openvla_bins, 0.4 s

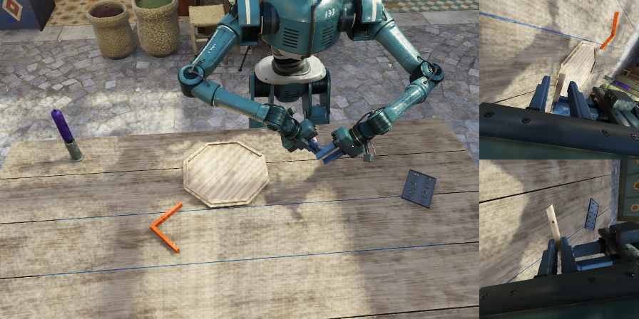R 259 -35 1253, 71 44 56, 70 -52 -49, 8. L 277 -5 1230, -71 51 48, -70 -43 -57, 30. Base. Camera 1064, 0 -67 -75

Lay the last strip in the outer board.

99 122 127 126 113 142 0 147 117 119 129 132 124 69 128 128 128
